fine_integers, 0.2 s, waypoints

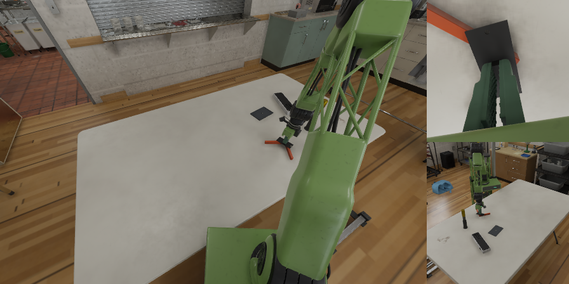R 681 -212 23, 2 1 -100, 72 -70 1, 7. Base. Head 2 48. Camera 18 197 747, 67 2 -74, 3 -100 0
68146,-21250,2270,28894,12241,349,673,0,0,0,336,8360

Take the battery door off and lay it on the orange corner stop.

68247,-21257,1771,28971,12274,395,0,-2,0,0,341,8361
